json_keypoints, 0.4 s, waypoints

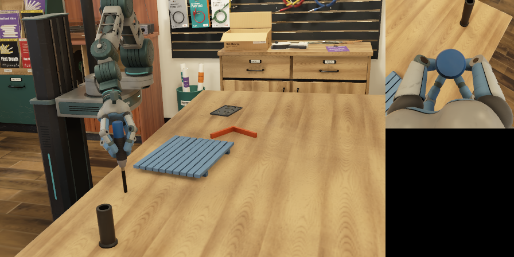R 378 -503 903, 34 -54 -77, -89 8 -45, 31, tips 0 -24 156, 25 0 156, 0 25 157, -25 0 157. Base. Camera 994 -1666 1400, -30 90 -32, 95 30 -5
{"arm": {"points": [336.7, -438.6, 995.5, 400.4, -505.5, 914.8, 355.1, -501.3, 891.7], "thumb": [0.0, -24.5, 156.4], "index": [24.8, 0.0, 156.4], "middle": [0.0, 25.5, 156.9], "ring": [-25.5, 0.0, 157.0]}, "base": [0.0, 0.0, 0.000]}

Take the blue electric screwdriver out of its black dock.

{"arm": {"points": [336.7, -438.7, 994.4, 403.0, -505.8, 915.0, 352.5, -501.1, 889.2], "thumb": [0.0, -28.2, 156.8], "index": [28.6, 0.0, 156.9], "middle": [0.0, 29.3, 157.4], "ring": [-29.3, 0.0, 157.5]}, "base": [-0.1, 0.0, 0.000]}
